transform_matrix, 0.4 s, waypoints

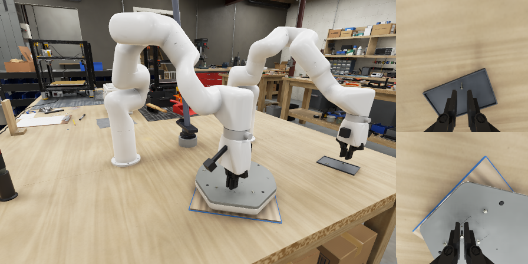R 512 -68 90, -1 0 -100, -99 -15 1, 6. L 499 548 59, 0 0 -100, 99 -13 0, 17. Camera 978 -419 456, -84 41 -34, 43 90 2
right matrix: 0.148 -0.989 -0.006 0.512 -0.989 -0.148 0.002 -0.068 -0.003 0.006 -1.000 0.090; gripper: 0.006
left matrix: 0.126 0.992 -0.002 0.499 0.992 -0.126 0.001 0.548 0.001 -0.002 -1.000 0.059; gripper: 0.017

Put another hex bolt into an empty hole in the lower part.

right matrix: 0.148 -0.989 -0.006 0.512 -0.989 -0.148 0.002 -0.068 -0.003 0.006 -1.000 0.087
left matrix: 0.126 0.992 -0.001 0.499 0.992 -0.126 0.003 0.549 0.002 -0.002 -1.000 0.058; gripper: 0.000
